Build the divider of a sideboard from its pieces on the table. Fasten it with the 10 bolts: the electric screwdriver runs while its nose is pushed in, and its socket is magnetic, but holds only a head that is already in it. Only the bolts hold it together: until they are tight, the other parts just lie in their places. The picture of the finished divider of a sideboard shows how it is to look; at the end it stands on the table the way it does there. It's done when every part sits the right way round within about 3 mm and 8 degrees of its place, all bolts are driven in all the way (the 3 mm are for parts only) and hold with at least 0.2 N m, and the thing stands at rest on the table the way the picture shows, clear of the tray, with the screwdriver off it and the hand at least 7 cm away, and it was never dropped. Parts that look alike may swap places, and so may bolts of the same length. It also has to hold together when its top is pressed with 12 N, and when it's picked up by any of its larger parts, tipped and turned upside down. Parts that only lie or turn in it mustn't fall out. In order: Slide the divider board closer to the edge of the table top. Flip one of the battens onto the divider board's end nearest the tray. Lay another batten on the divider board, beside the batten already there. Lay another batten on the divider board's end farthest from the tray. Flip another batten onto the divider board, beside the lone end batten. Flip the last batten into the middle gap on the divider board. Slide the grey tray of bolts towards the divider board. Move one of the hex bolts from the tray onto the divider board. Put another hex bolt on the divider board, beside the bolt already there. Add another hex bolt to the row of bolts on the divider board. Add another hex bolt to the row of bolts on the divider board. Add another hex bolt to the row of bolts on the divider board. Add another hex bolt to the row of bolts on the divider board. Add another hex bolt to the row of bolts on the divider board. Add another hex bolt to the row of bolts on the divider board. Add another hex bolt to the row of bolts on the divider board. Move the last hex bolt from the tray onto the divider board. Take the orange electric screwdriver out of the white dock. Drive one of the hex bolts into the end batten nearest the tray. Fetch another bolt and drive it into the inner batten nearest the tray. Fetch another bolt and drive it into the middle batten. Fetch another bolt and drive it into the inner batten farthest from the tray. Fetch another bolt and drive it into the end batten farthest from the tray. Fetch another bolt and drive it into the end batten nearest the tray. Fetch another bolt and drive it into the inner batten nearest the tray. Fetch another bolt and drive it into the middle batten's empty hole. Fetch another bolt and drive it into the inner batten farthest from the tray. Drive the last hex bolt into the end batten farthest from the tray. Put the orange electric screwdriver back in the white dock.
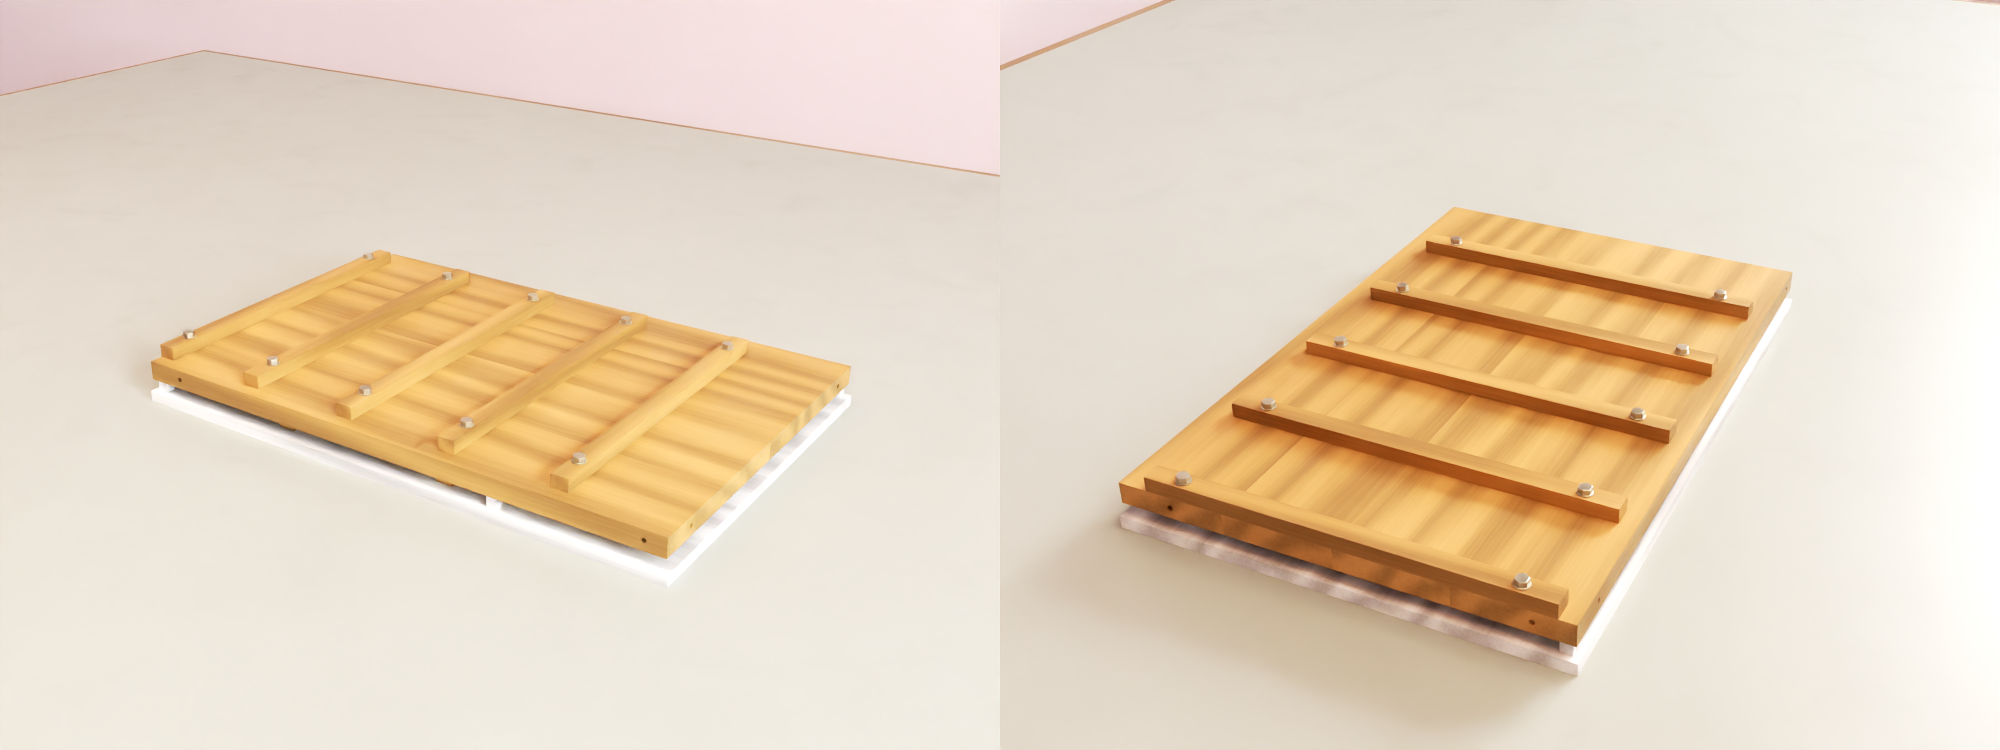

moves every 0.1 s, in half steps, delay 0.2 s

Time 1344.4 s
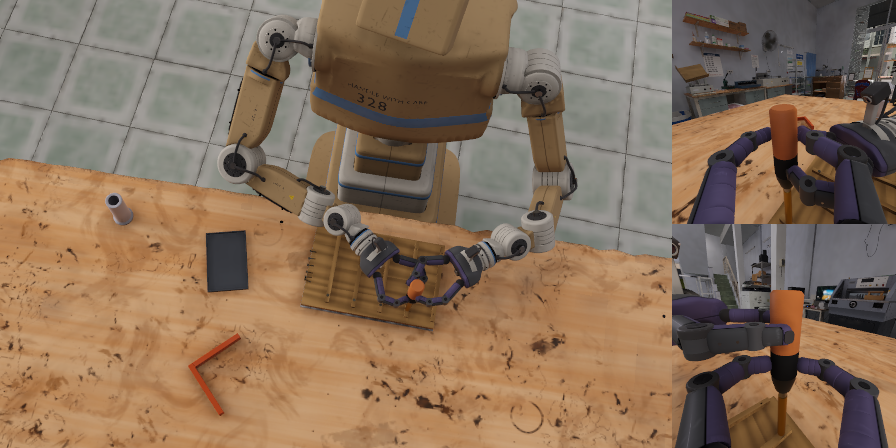C568 R554898366567503425425500433023t500480630i500520630e458896447 L552888366411500454454501589023t500520645i500481645e641912441

hold
hold
hold
hold
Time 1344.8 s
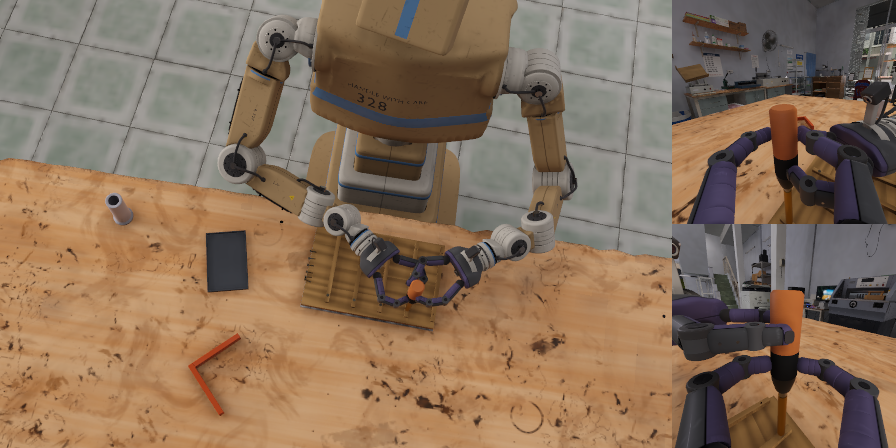C568 R554898366567503425425500433023t500480630i500520630e458896447 L552888366411500454454501589023t500520645i500481645e641912441

hold
Rt500518490
hold
R497500504
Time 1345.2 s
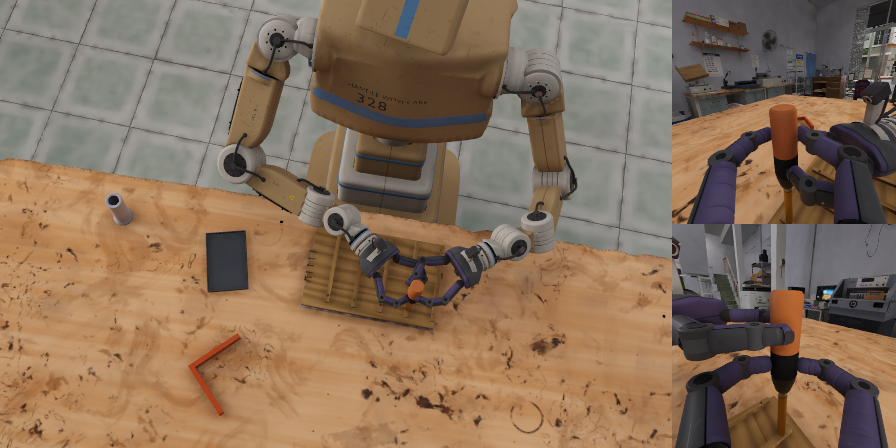C568 R554898366567503425425500433023t500480630i500520630e458896447 L552888366411500454454501589023t500520645i500481645e641912441

hold
hold
hold
hold
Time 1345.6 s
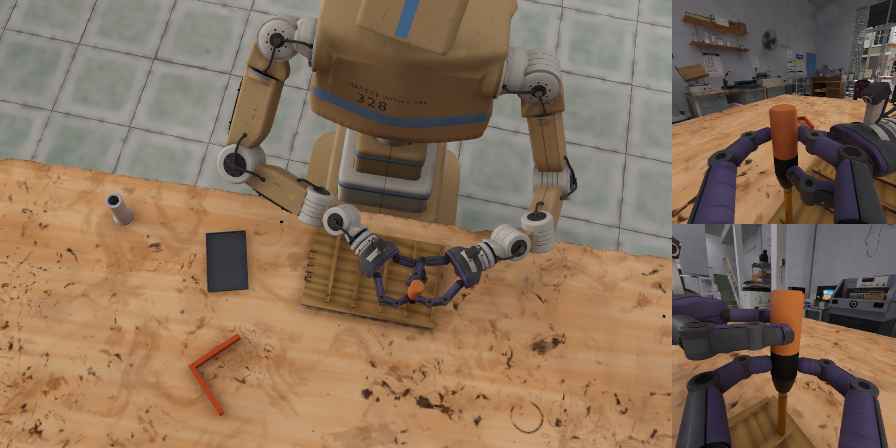C568 R554898366567503426426500433023t500480630i500520631e458896447 L552888366411500454454501589023t500520645i500481645e641912441

L499500503
R499500503
hold
R496500502 Li500537479
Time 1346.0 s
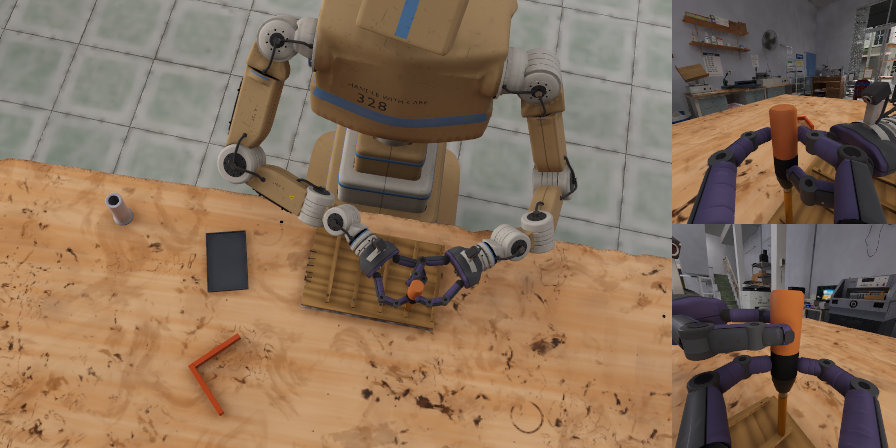C568 R554898366567503426426500433023t500480630i500520631e458896447 L552889366411500454454501589023t500520645i500481645e641912442

hold
L502500504
R498500501
hold
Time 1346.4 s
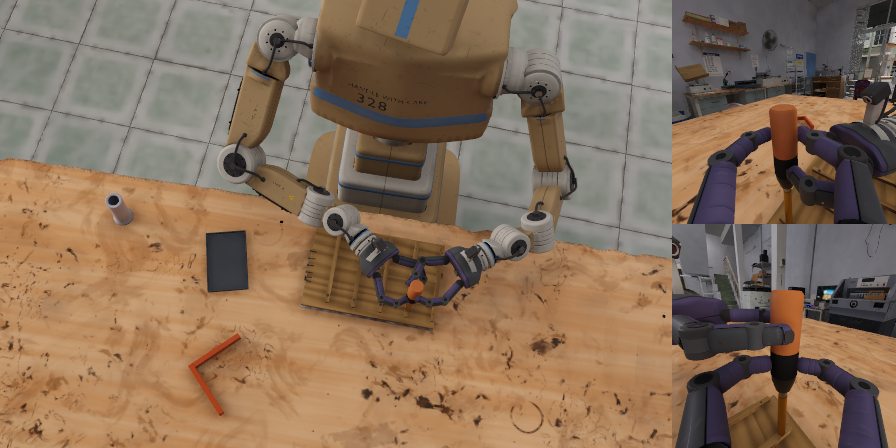C568 R554898366567503426426500433023t500480630i500520631e458896447 L552889366411500454454501589023t500520645i500481645e641912442

hold
hold
R498500501 L499500503
L498500501
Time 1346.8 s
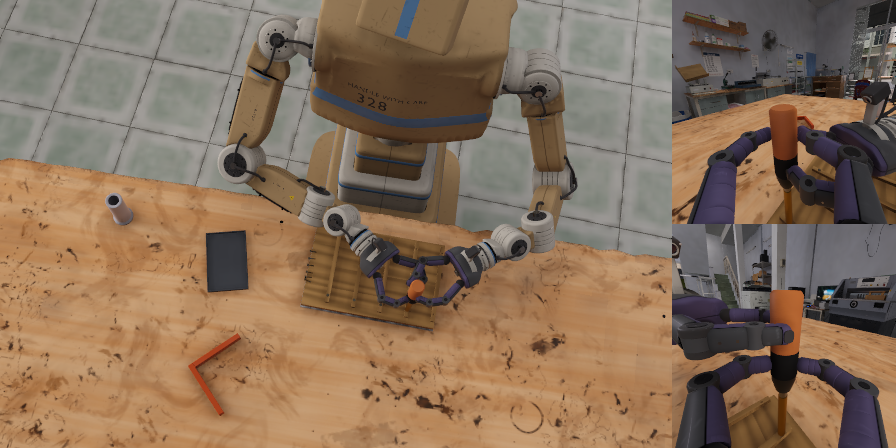C568 R554898366567503426426500433023t500480630i500520630e458897447 L552889366411500454454501589023t500520645i500481645e641912442

R496500502
hold
R496502502 L499500503
hold
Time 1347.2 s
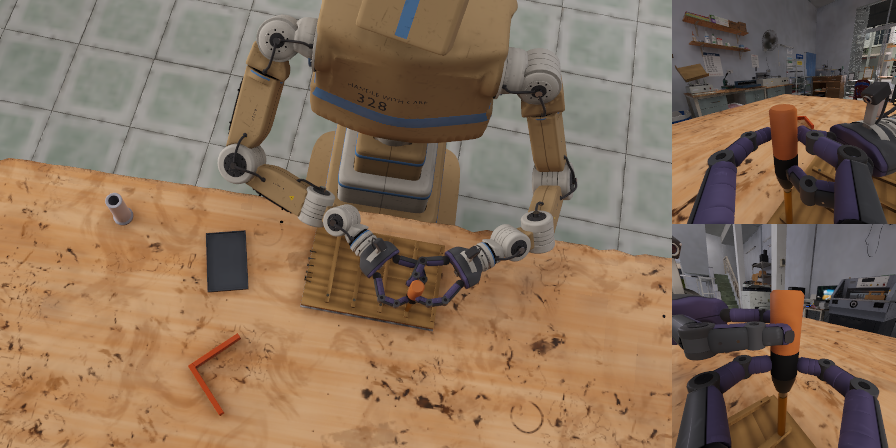C568 R554899366567503426426500433023t500480630i500520631e458897447 L552889366411500454454501589023t500520645i500481645e641912442

L499500503
hold
R496502502500500500500 L499500503
hold
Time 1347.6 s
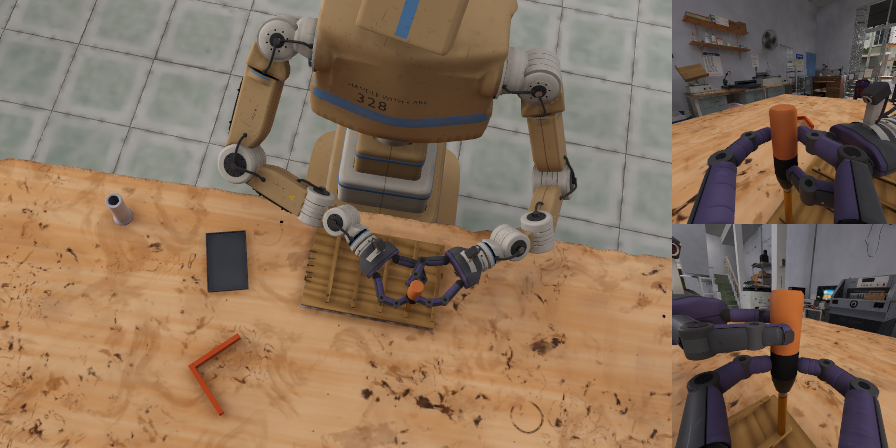C568 R554899366567503426426500433023t500480630i500520631e458897447 L552889366411500454454501589023t500520645i500481645e641912442

hold
R497500504
R497502504
L501500502
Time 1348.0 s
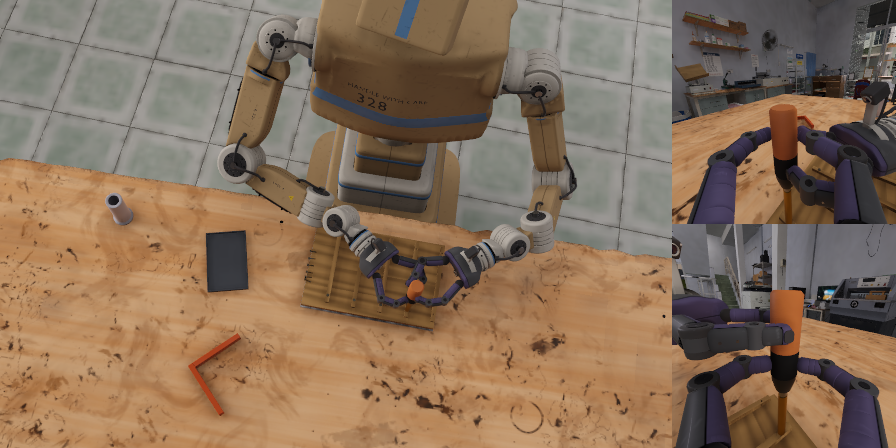C568 R554899366567503426426500433023t500480630i500520631e458897447 L552889366411500454454501589023t500520645i500481645e641912442

hold
hold
R498500501 L501500502
hold
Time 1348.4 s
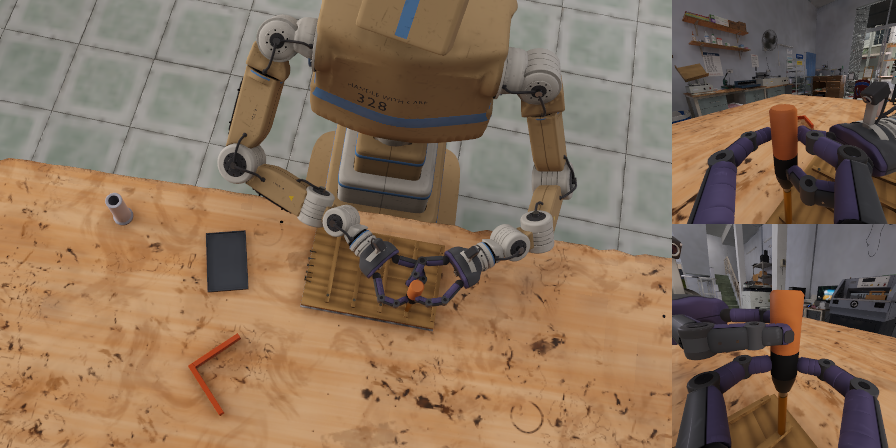C568 R554899366567503426426500433023t500480631i500520631e458897447 L552889366411500454454501589023t500520645i500481645e641912442

Rt500517490i500472481 Lt500474488i500536481
L500502504i500534482
Ri500473482 Li500535482
R498500501 Li500535481
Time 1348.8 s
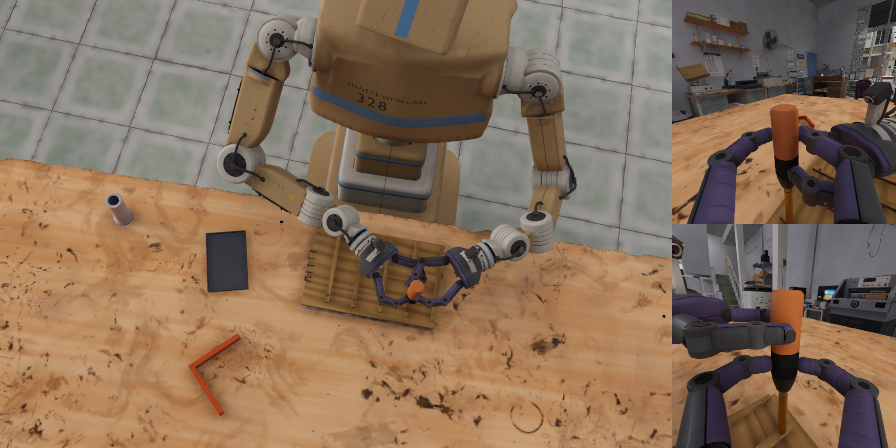C568 R554899366567503426426500433023t500480630i500520631e458897447 L552890366411500454454501589022t500521645i500482644e641912442

L497502504
R499500503
L499502503
R501500502
hold
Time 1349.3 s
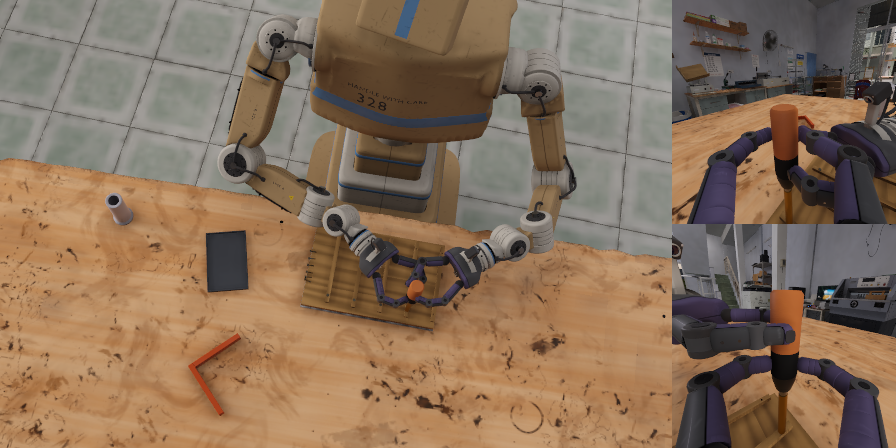C568 R554899366567503426426500433023t500480630i500520631e458897447 L552890366411500454454501589022t500521645i500482644e641912442

R500502500 L499504503
hold
hold
hold
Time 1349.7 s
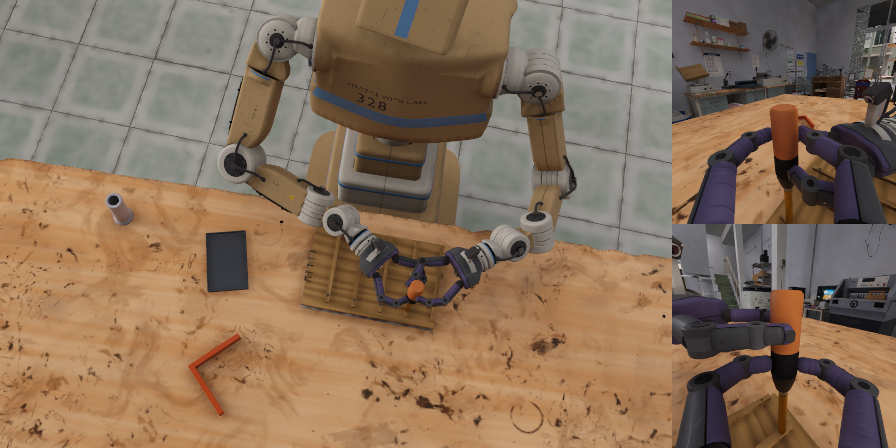C568 R554900366567503426426500433023t500480630i500520631e458897447 L552890366411500454454501589022t500521645i500482644e641912442

hold
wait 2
L497500504
R498496501 L497498504
L497496504
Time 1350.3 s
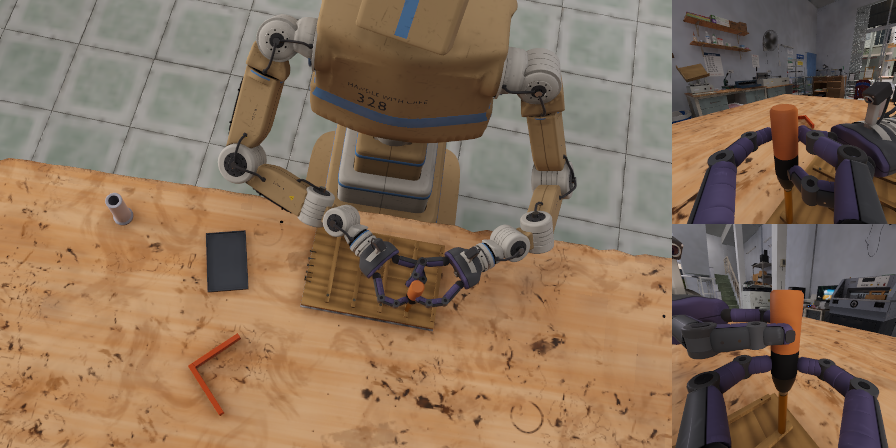C568 R554900366567503426426500433023t500480630i500520631e458897447 L552890366411500454454501589022t500521645i500482644e641912442

R500496500 L499496503t500473487
L499496503
R502496499 L499496503
Li500535482
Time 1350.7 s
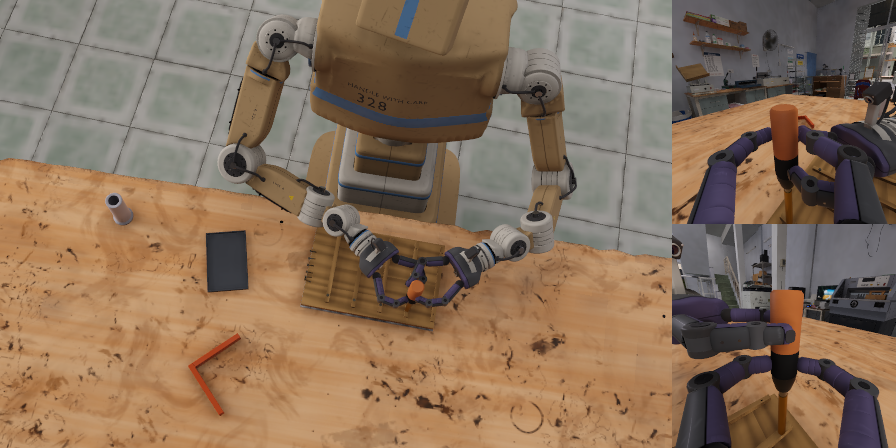C568 R554899366567503426426500433023t500480630i500520631e458897447 L552889366411500454454501589022t500521645i500482644e641912442

hold
hold
hold
Li500536481
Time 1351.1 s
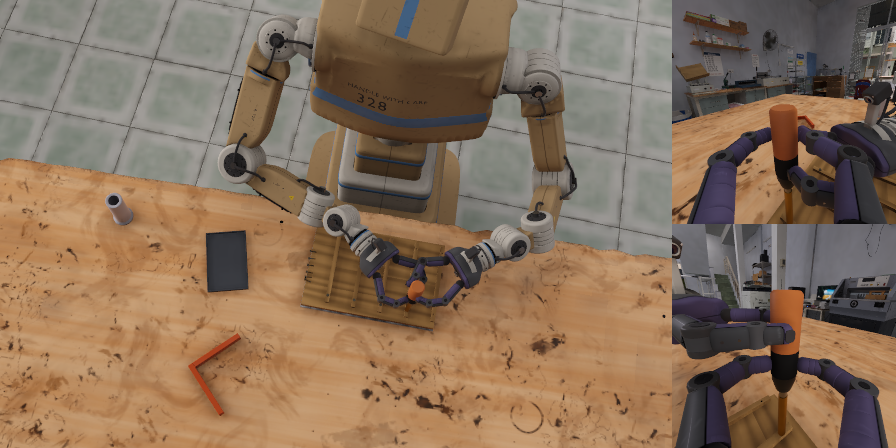C568 R554899366567503426426500433023t500480631i500520631e458897447 L552889366411500454454501589022t500521645i500481645e641912442

hold
hold
hold
hold
hold
hold
hold
hold
hold
hold
hold
hold
hold
hold
hold
hold
hold
hold
hold
hold
hold
hold
hold
hold
hold
hold
hold
hold
Li500535482
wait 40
Rt500517490i500474483
Rt500508496i500486494
Rt500499500i500499500
Rt500497500i500502500
Rt500496500i500504500
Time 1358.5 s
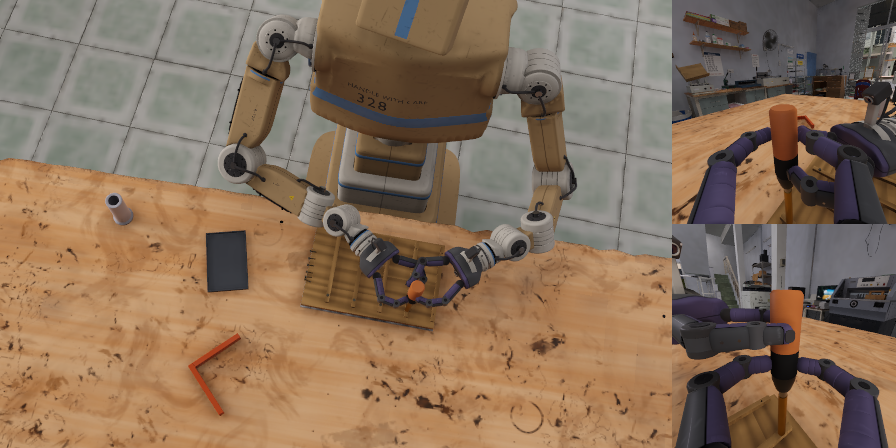C568 R554899366567503426426500433023t500480631i500520631e458897447 L552889366411500454454501589022t500520645i500481645e641912442

hold
Rt500499500i500501500
Rt500496500i500504500
Ri500503500
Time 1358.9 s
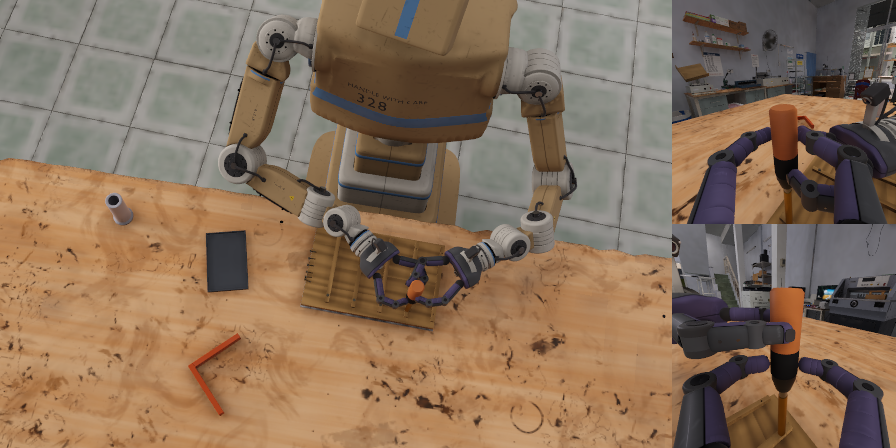C568 R554899366567503426426500433030t500476631i500523631e458897447 L552889366411500454454501589022t500520645i500481645e641912442

hold
hold
hold
hold
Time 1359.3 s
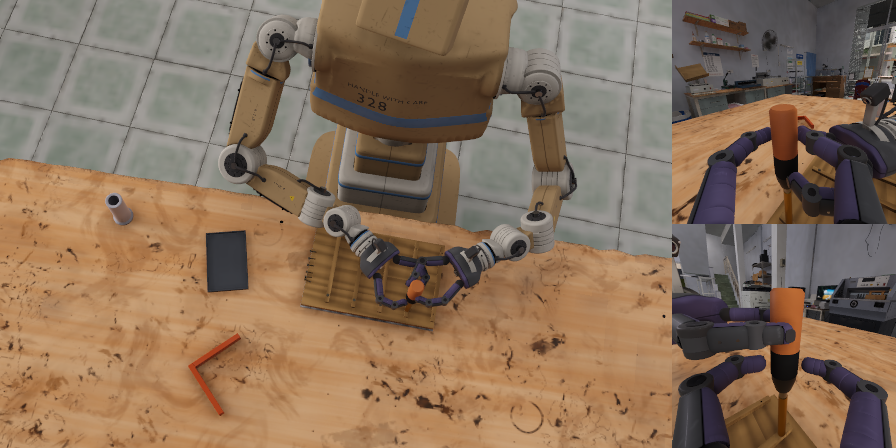C568 R554899366567503426426500433037t500473631i500526631e458897447 L552889366411500454454501589022t500520645i500481645e641912442

hold
hold
hold
hold
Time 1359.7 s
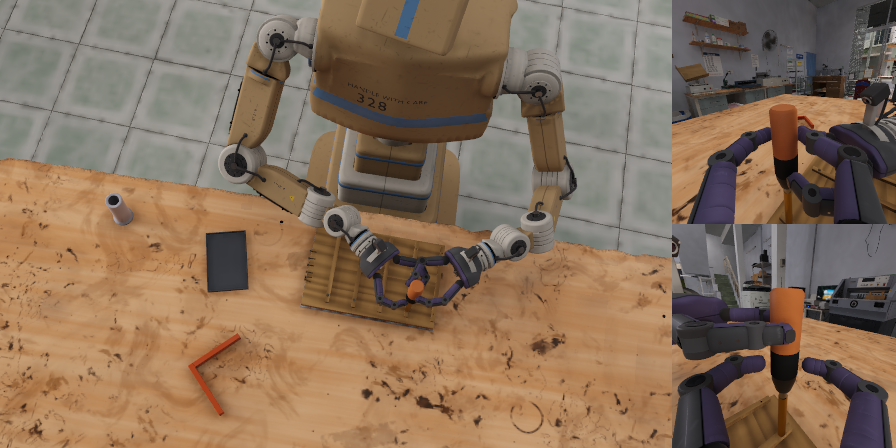C568 R554899366567503426426500433037t500473631i500526631e458897447 L552889366411500454454501589022t500520645i500481645e641912442

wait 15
R499498503497500499500
R498498501495500498500
R500498500494500496500
hold
R499496503
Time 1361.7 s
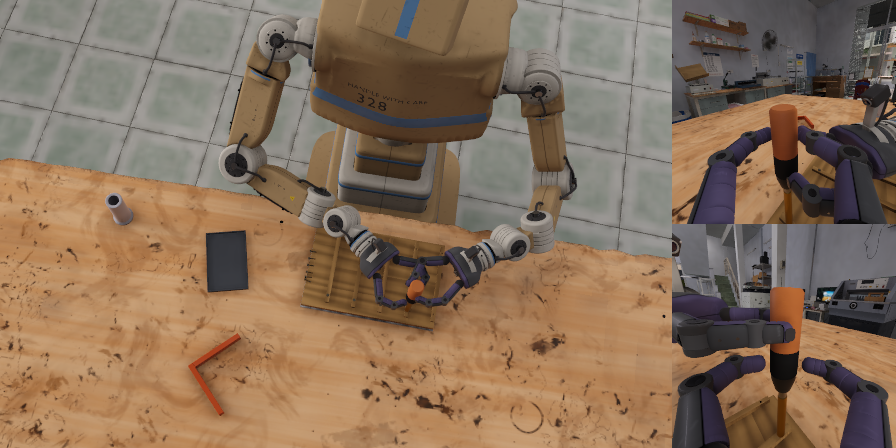C568 R554899366567501426426499433037t500473631i500526631e458897447 L552889366411500454454501589022t500520645i500481645e641912442

hold
Rt500502500i500499500
hold
Rt500504499i500497499
Rt500507497i500491496
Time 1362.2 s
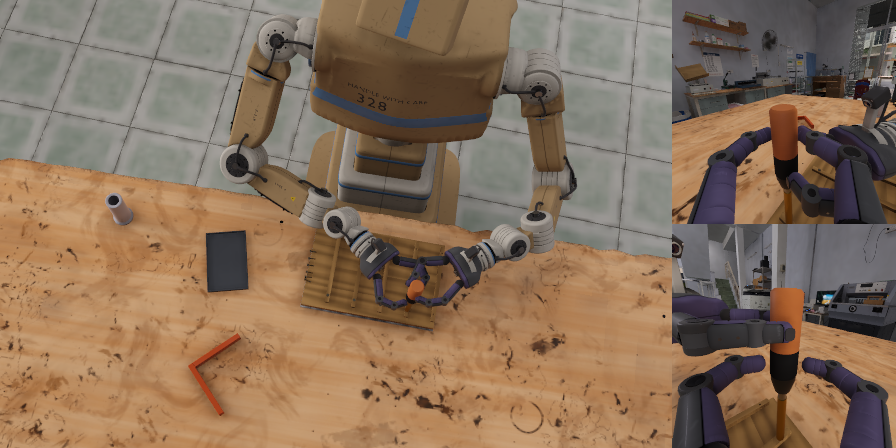C568 R554899366567499426426499433037t500473631i500526631e459898448 L552889366411500454454501589022t500520645i500481645e641912442

Rt500511495i500484492
Rt500513494i500481490
Ri500483492
Rt500513494i500482491
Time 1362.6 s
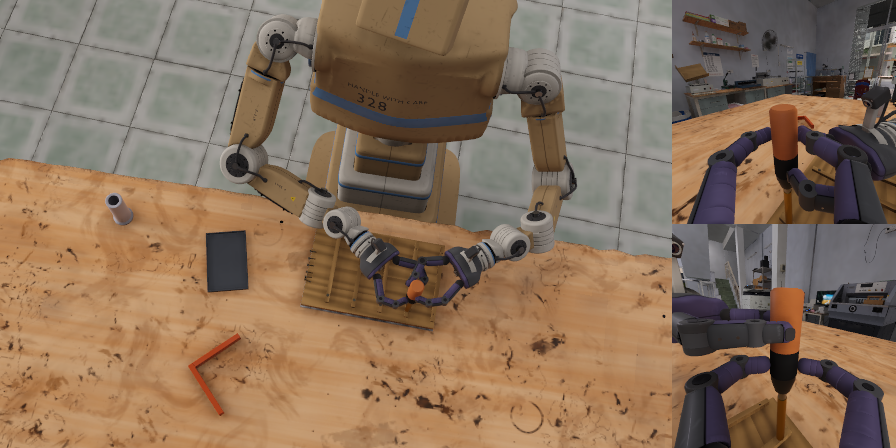C568 R554899366567499426426499433025t500479629i500520629e459898448 L552889366411500454454501589022t500520645i500481645e641912442

Ri500481491
Rt500514493i500480490
hold
hold
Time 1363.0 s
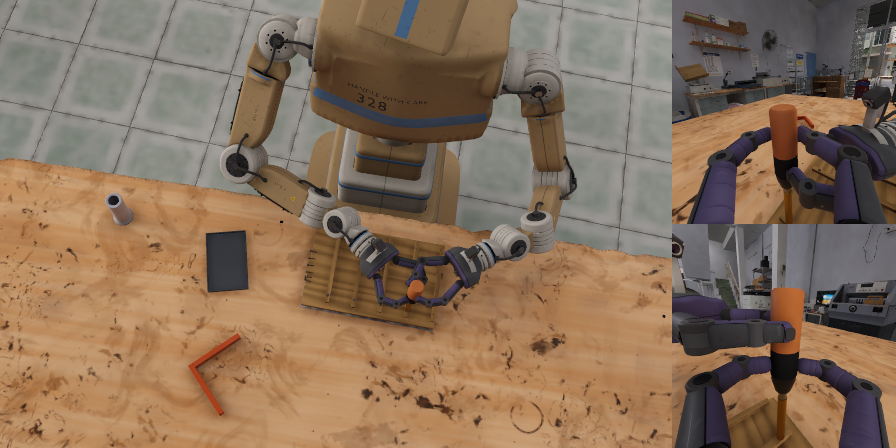C568 R554899366567499426426499433024t500480629i500520629e459898448 L552889366411500454454501589022t500520645i500481645e641912442

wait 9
Lt500480491i500528487
Lt500493498i500510497
Lt500501500i500499500
Lt500503500i500497500
Lt500505500i500496500
Lt500507500i500493500
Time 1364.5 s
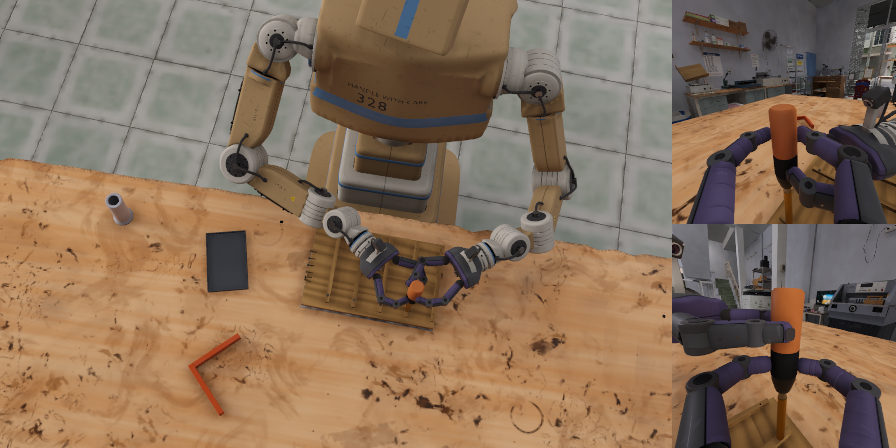C568 R554899366567499426426499433024t500480630i500520629e459898448 L552889366411500454454501589025t500521645i500479646e641912442

Lt500506501i500493501
Li500496501
Lt500507501i500493501
Lt500507500i500493500
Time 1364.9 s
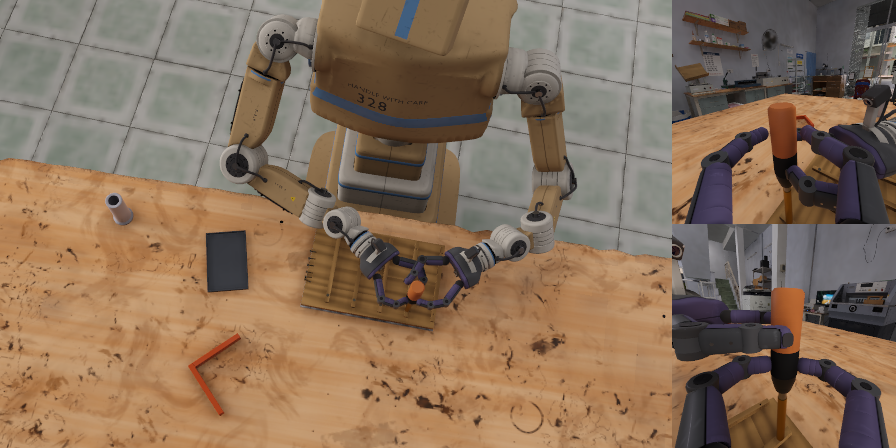C568 R554899366567499426426499433024t500480630i500520630e459898448 L552889366411500454454501589038t500528645i500473646e641912442

Lt500506500i500493500
hold
hold
hold
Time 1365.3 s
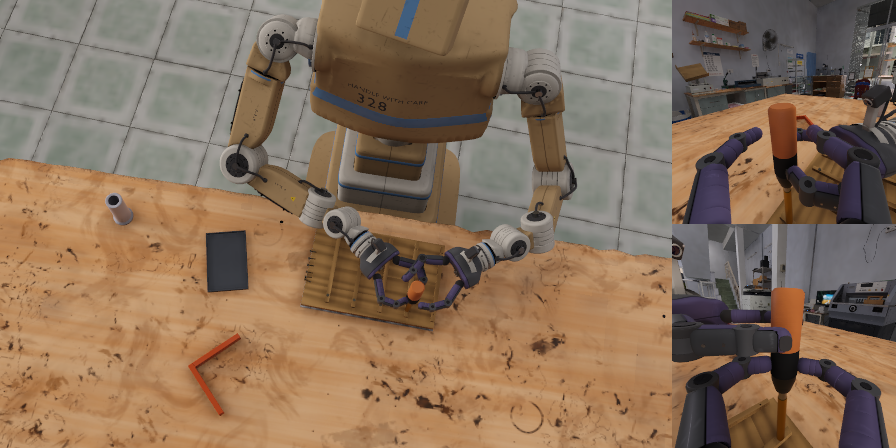C568 R554899366567499426426499433024t500480630i500520630e459898448 L552889366411500454454501589053t500535646i500466646e641912442

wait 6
R497498499502500499500 L503496505
R494498496504500496500 L512498510
R488498495507500492500 L526498516
R487498493510500488500 L540498522
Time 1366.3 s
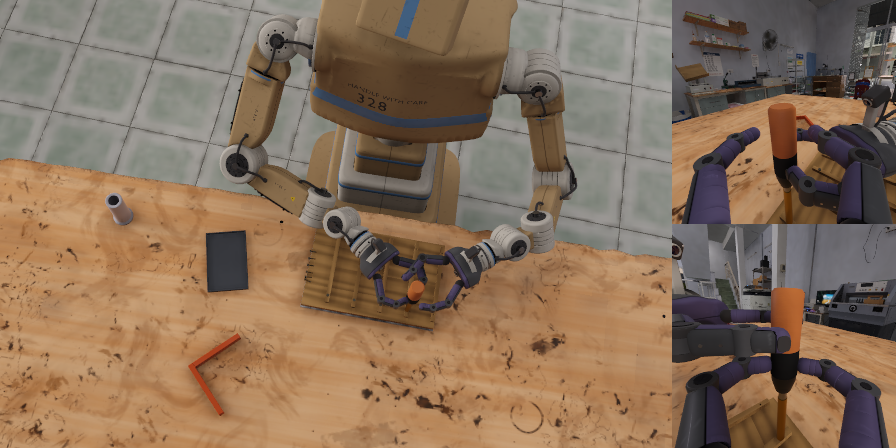C568 R554899365567500426426500433024t500480630i500520630e459898448 L552889366411500454454501589055t500536646i500464646e641912442

R486498489512500487500 L546498524
R484496490511500486500e496494497 L543498523
R484496490512500485500 L530498519
R485496488512500485500 L513498509
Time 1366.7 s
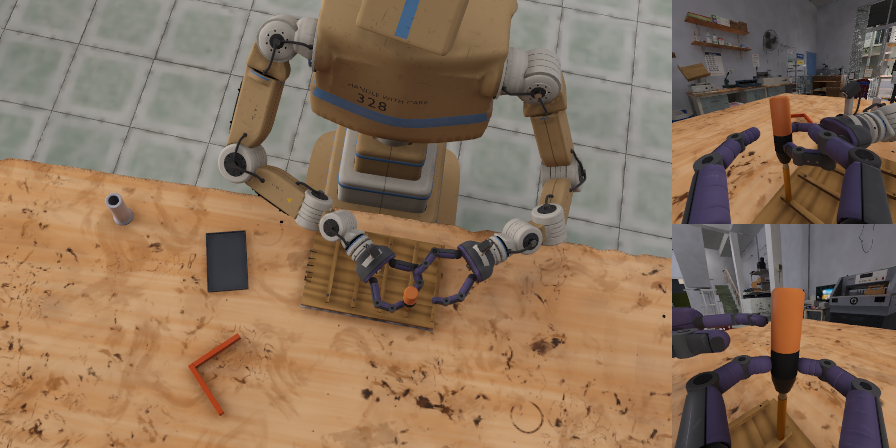C568 R551899363567500426426511433024t500480630i500520630e458898448 L560889370411500454454501589055t500536646i500464646e648912447

R483496488512502485500
R483498488512502485500
R484498490511500486500 L497496504
R485498492512500487500
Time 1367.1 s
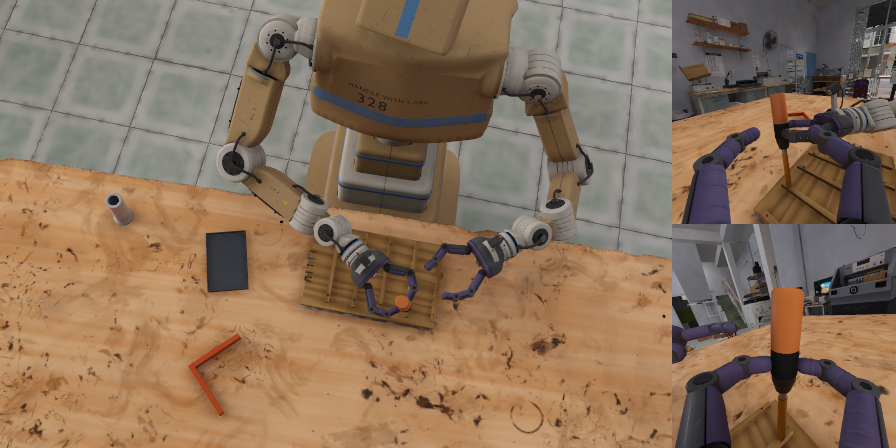C568 R548899360567500426428525435024t500480630i500521630e457898448 L565890372411500454454501589055t500536646i500464646e651911450

R487498493512500487500
R491496496507500492500e507510505
R495492498503500496500
R496494500
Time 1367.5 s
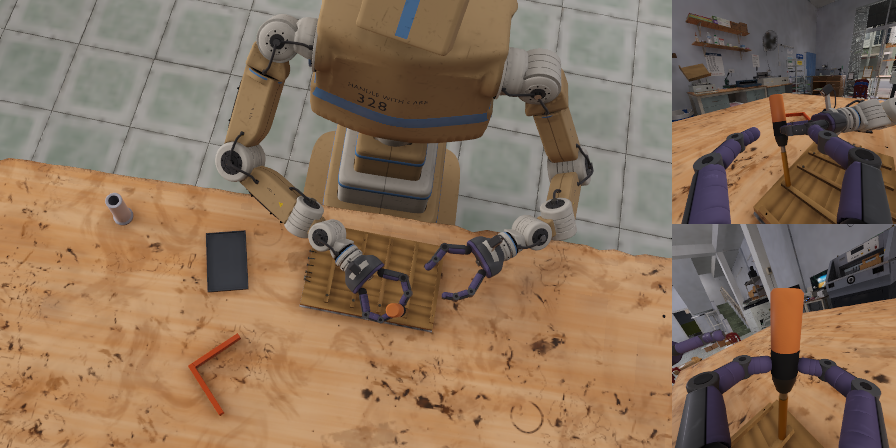C568 R545900358567500426431538438024t500481630i500521630e457898449 L564889372411500454454501589055t500536646i500464646e651911450

R497490499e506506504
R497490499
R498490501
hold
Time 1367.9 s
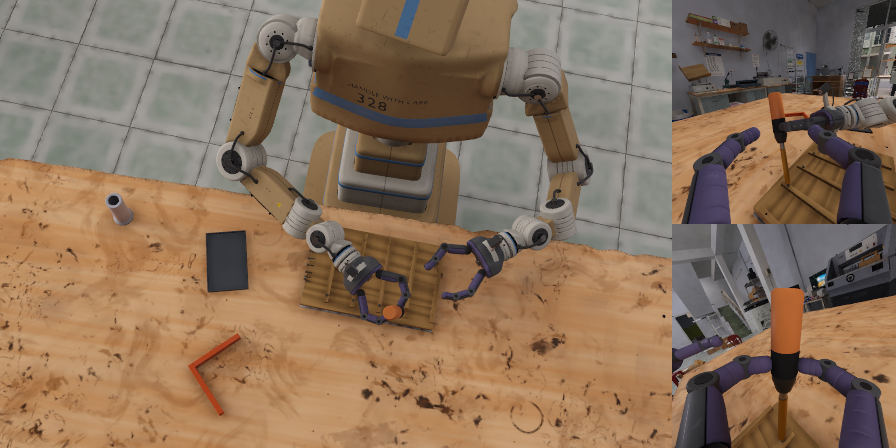C568 R545899357567499426432540438024t500480630i500521630e458900450 L564889372411500454454501589055t500536646i500464646e651911450

hold
hold
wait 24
R496494502e505504502 L497498504
R496490500 L496498504t500501500
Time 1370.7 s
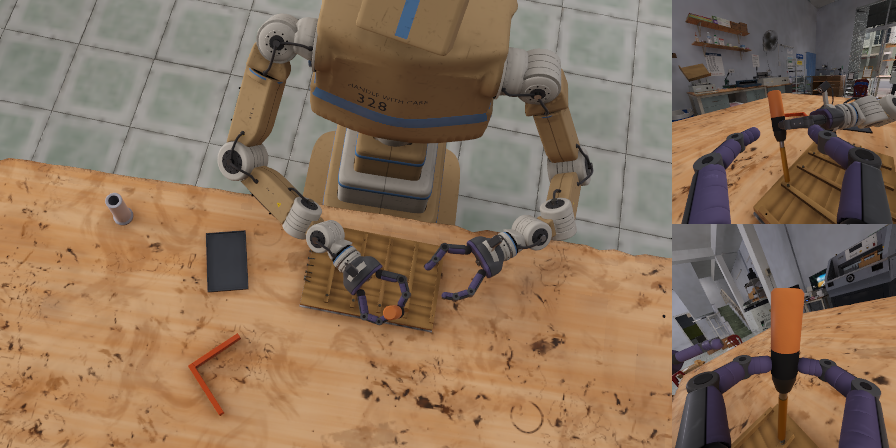C568 R544898357567499426432540439024t500480630i500521630e458900450 L564889372411500454454501589055t500536646i500464646e651911450

R491484500497498504500 L489500510501500497500
R487476500495498507500 L480504514501502497500
R480476505489494514500 L473506518501502497500
R476482510483488524500 L471508519502502495500
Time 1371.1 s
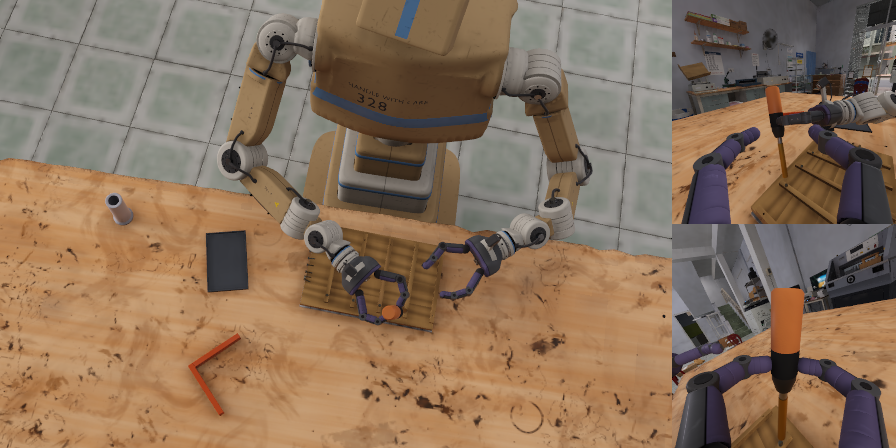C568 R543896356567500426431538438024t500480630i500521630e457900450 L563890373411501454454501589056t500537646i500464646e651911450

R469488514476484532500 L470510520502502495500
R464492518472484539500 L470508520502502495500i500499500
R463496521470482542500 L470508520
R464496523470480542500 L469510518501504497500
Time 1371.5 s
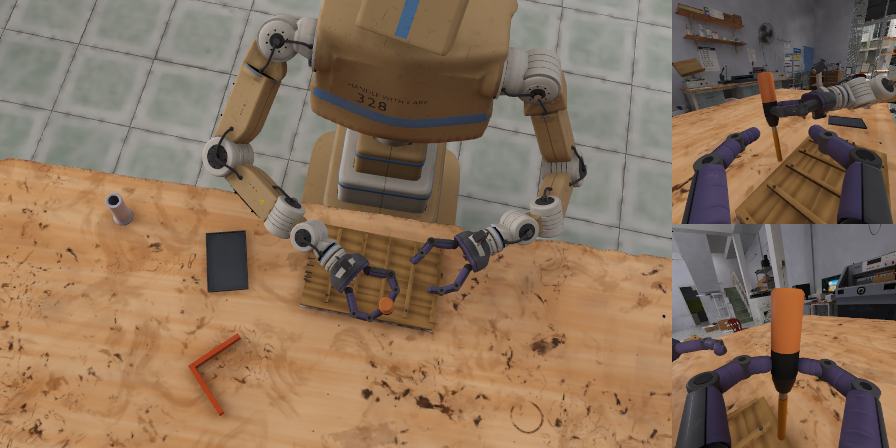C568 R538894359573504432432514428024t500480630i500521630e450894449 L557893377411505455455502590056t500537646i500464646e648913450

R464500523470480542500 L469512518502504495500
R466500522470480542500 L471512517502502495500
R467502523469478540500 L470510520503502496500
R467502523469478540500 L470508520503502496500t500501500
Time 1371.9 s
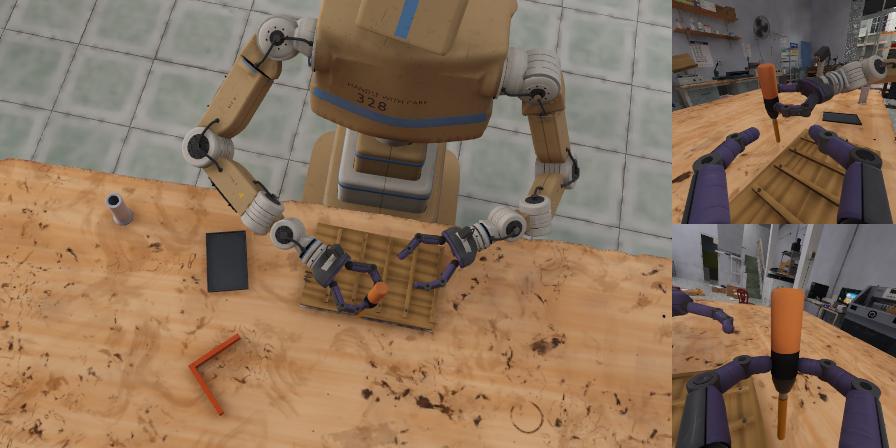C568 R530895364579514441444477420024t500480630i500521630e440886449 L550896381410508457457502590057t500537646i500463646e645914450

R467504523469478540500 L469510518502502495500
R468504525471478539500 L472510516500502496500
R467502523470476538500 L472510516500502496500
R469502522470476538500 L474512515502502495500
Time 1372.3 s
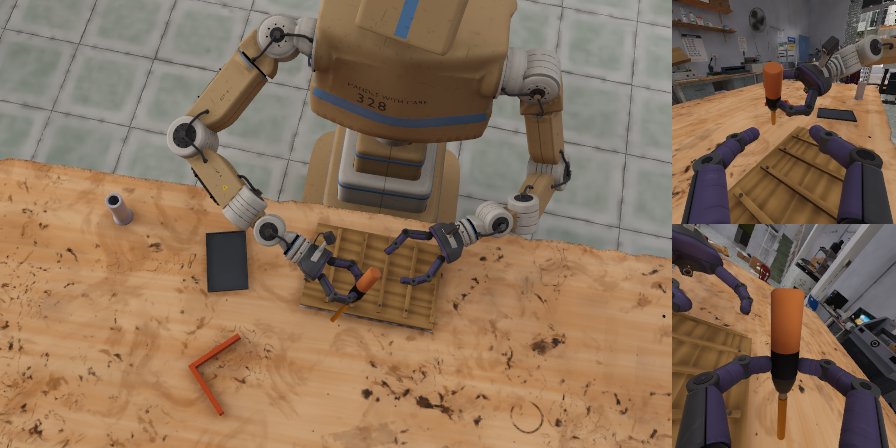C568 R523897369582525449469444423023t500480630i500520630e433877451 L543899384410511459459502591057t500538646i500463646e641916450

R470506520470476538500 L474512515503504496500
R471506522470474538500 L473510518503504496500i500499500
R469506522472474539500 L471510519502502495500
R468506525471474539500e487454502 L469508518502502495500
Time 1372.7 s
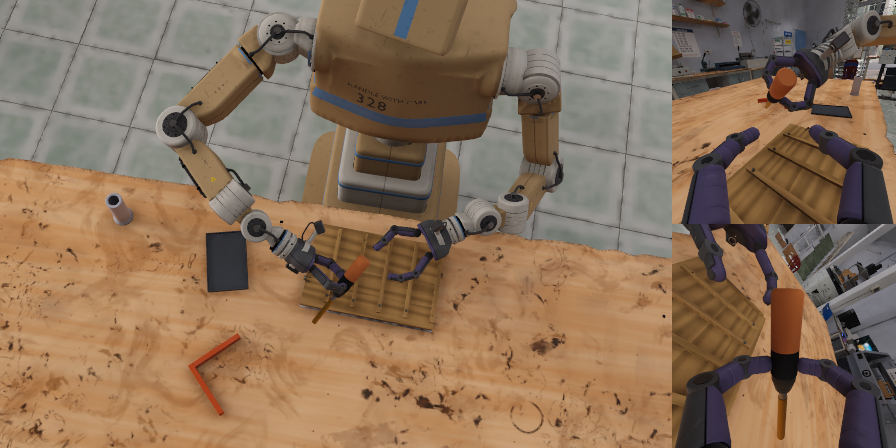C568 R516899373582538456502423436023t500480630i500520630e428869452 L537902387409515461461502592057t500538646i500463646e637917451

R466506526470472538500 L471510517
R466506526472470537500 L474510520503502496500
R465506524474470538500 L474512520502502495500
R467508523474470538500 L473510518502502495500t500501500i500499500
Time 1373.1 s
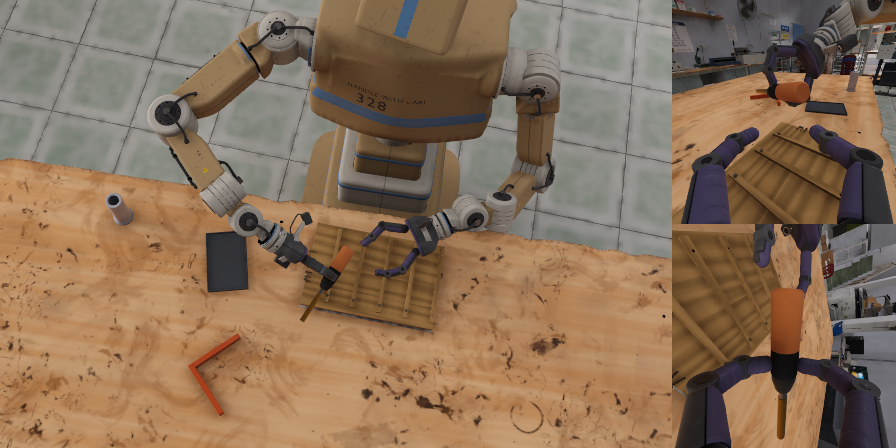C568 R508902379577551463536416458023t500480630i500520630e425860453 L530905391409518462462502593058t500538646i500463646e632918451

R467508523473468536500 L473512518502502495500
R469506522475468535500 L473512518
R468504525476466537500 L474512520501502497500
R466506526477466539500 L472510521502504495500
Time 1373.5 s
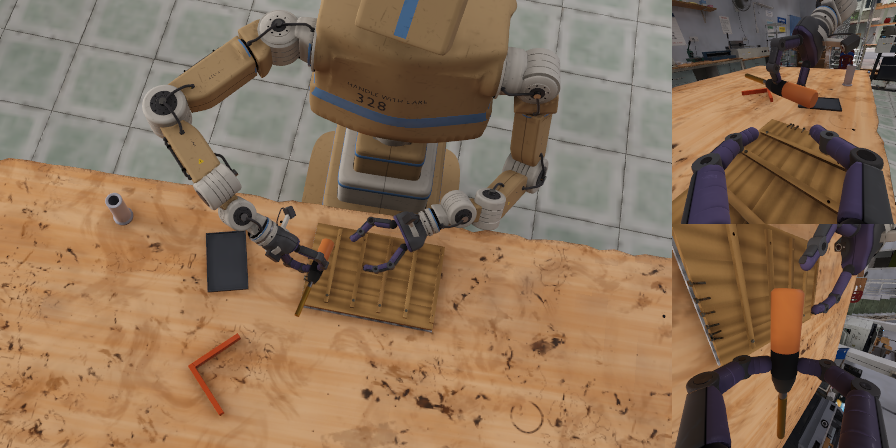C568 R500905384570564468564424487023t500480630i500520630e423853454 L524908395409522464464502593059t500538646i500462646e627919452

R466508526479466538500 L473510518
R468510525480464535500 L472508516503502496500
R479506520486474525500 L481504512
R491500509495488512500
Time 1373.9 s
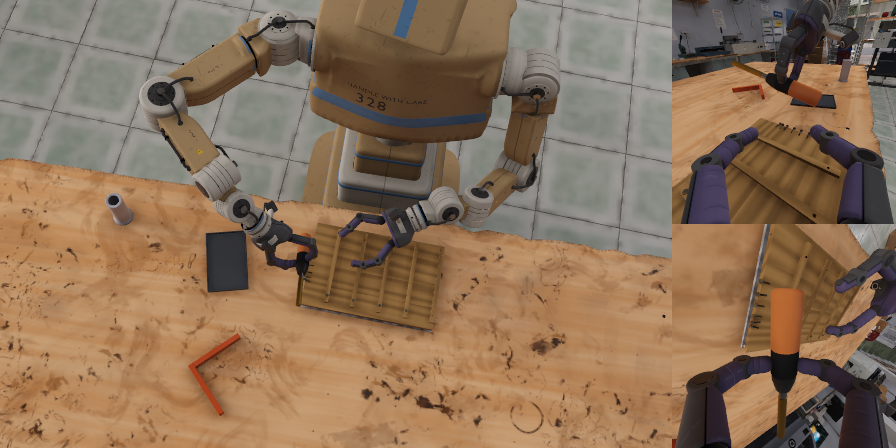C568 R492907389558577472582445518023t500480630i500520630e422847455 L518911399409525466466502594059t500539646i500462646e622920453

L501498502
hold
hold
R502496504
